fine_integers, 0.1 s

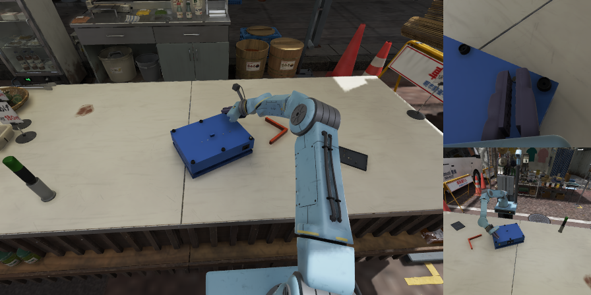R 811 119 125, 45 79 -42, 87 -49 1, 6. Base. Camera 20 180 700, 69 -4 -72, -6 -100 0
81093,11875,12528,-19572,-11486,-12613,591,0,0,0

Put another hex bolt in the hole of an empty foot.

81386,11757,12528,-19575,-11485,-12611,0,1,10,0
